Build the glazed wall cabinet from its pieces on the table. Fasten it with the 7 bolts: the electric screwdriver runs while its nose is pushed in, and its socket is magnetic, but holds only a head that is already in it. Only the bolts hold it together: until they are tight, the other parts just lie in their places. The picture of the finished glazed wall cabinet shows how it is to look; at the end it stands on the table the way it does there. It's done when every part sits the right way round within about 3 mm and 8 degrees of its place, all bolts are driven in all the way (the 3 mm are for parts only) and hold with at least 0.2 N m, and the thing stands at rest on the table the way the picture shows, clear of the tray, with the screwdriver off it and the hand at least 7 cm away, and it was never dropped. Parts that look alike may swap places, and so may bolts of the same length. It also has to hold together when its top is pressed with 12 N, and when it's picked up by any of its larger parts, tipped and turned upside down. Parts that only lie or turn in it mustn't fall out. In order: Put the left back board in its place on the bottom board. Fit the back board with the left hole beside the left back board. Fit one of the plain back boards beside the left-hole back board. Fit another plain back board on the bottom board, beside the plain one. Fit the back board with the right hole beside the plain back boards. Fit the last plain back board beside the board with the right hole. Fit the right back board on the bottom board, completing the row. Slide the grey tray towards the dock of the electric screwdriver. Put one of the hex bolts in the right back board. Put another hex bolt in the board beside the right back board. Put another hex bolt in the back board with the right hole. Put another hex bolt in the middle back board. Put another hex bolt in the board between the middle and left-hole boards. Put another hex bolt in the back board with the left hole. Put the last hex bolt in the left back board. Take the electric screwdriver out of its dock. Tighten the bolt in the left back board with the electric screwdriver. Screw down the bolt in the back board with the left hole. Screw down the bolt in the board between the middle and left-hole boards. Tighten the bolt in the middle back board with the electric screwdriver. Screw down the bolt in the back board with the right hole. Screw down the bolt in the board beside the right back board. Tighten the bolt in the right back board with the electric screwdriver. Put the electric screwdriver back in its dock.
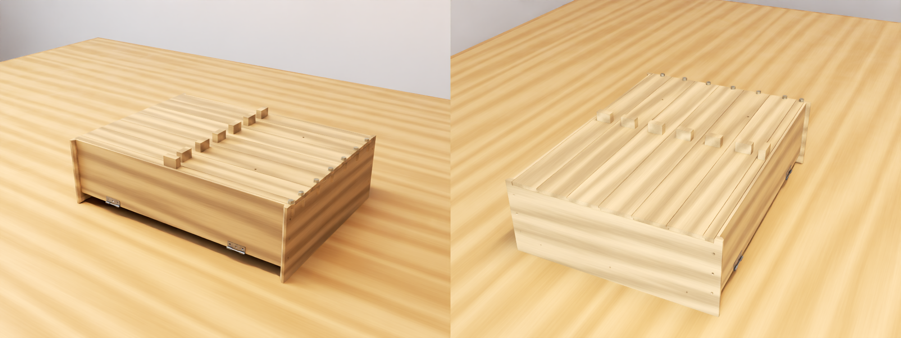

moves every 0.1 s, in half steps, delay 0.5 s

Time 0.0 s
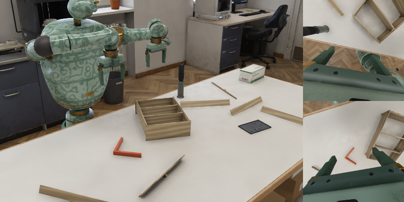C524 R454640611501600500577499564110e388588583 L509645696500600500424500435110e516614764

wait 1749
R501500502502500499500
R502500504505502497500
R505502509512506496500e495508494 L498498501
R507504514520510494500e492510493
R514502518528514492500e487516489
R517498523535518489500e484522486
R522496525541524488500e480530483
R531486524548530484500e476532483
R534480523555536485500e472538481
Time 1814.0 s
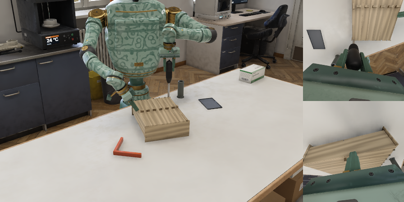C524 R483688632550586513475500597000e413625682 L527648675500600500400500497035e587606713

hold
hold
hold
hold
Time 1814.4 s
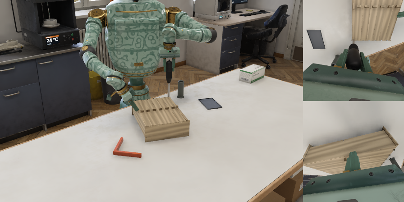C524 R483688632550586513475500597000e413625682 L527648675500600500400500497035e587606713

hold
hold
hold
hold
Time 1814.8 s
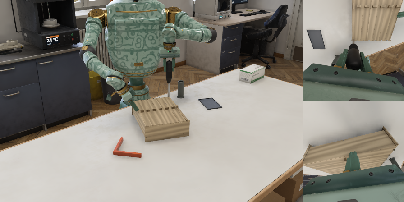C524 R483688632550586513475500597000e413625682 L527648675500600500400500497035e587606713

hold
hold
hold
hold
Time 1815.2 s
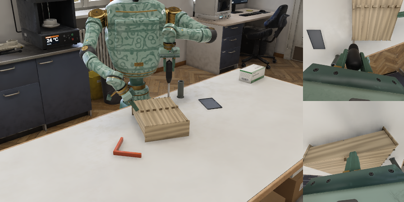C524 R483688632550586513475500597000e413625682 L527648675500600500400500497035e587606713

hold
hold
hold
hold
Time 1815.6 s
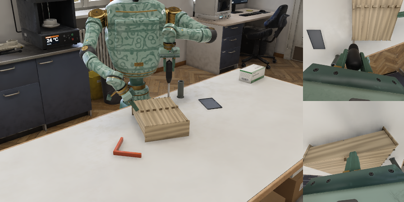C524 R483688632550586513475500597000e413625682 L527648675500600500400500497035e587606713

hold
hold
hold
hold
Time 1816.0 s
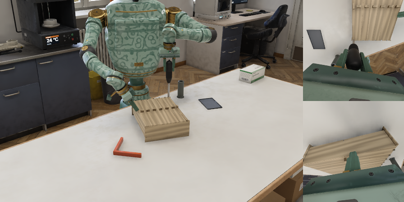C524 R483688632550586513475500597000e413625682 L527648675500600500400500497035e587606713

hold
hold
hold
hold
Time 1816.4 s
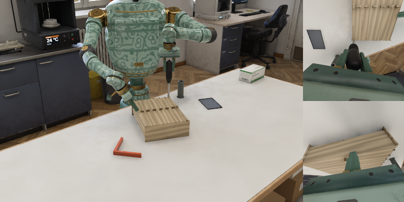C524 R483688632550586513475500597000e413625682 L527648675500600500400500497035e587606713

hold
hold
hold
hold
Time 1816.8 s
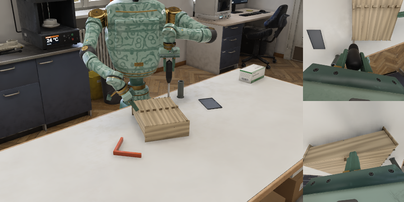C524 R483688632550586513475500597000e413625682 L527648675500600500400500497035e587606713

hold
hold
hold
hold
